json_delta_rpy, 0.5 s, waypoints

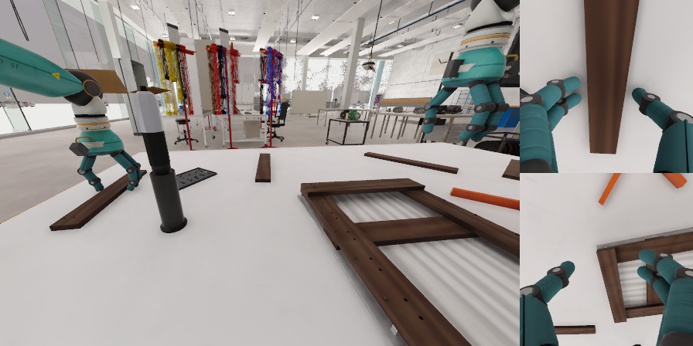R 583 -415 166, 0 0 -100, -100 3 0, 80, tips 0 -49 145, 12 48 146, -12 48 146. L 616 390 16, 1 -1 -100, -15 99 -1, 65, tips 0 42 145, 12 -40 147, -12 -40 147. Base. Head 0 22. Camera 193 0 221, 93 0 -37, 0 -100 0

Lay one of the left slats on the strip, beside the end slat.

{"right": {"position": {"x": 0.2, "y": 0.2, "z": -0.1}, "grip": 0.64, "thumb": {"thumb_x": 0.0, "thumb_y": -0.3, "thumb_z": 0.0}, "index": {"index_x": 0.0, "index_y": 0.4, "index_z": 0.0}, "middle": {"middle_x": 0.0, "middle_y": 0.4, "middle_z": 0.0}}, "left": {"position": {"x": -1.1, "y": 0.1, "z": -3.0}, "rotation": {"roll": -0.2, "pitch": 0.2, "yaw": 0.0}, "grip": 0.25, "thumb": {"thumb_x": 0.0, "thumb_y": -20.8, "thumb_z": -3.1}, "index": {"index_x": 0.0, "index_y": 17.1, "index_z": -2.2}, "middle": {"middle_x": 0.0, "middle_y": 16.6, "middle_z": -2.2}}, "base": {"forward": -0.1, "left": 0.0, "turn_left": 0.0}}
